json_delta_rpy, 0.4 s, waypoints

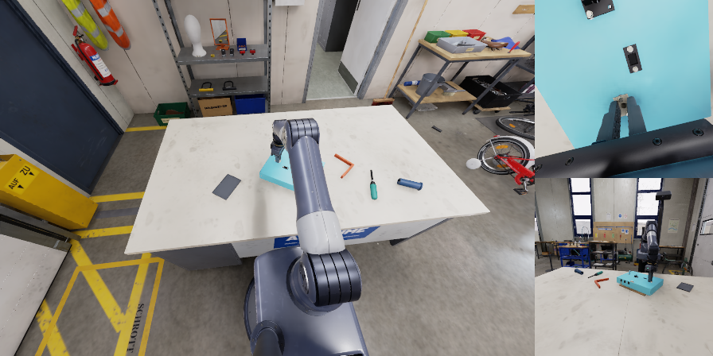R 691 13 79, -1 0 -100, -85 52 1, 13. Base. Head -6 54. Camera 15 146 842, 58 -6 -81, -10 -99 0

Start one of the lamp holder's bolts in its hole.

{"arm": {"position": {"x": -0.3, "y": -0.2, "z": 1.7}, "rotation": {"roll": 0.0, "pitch": -0.1, "yaw": 0.0}}}
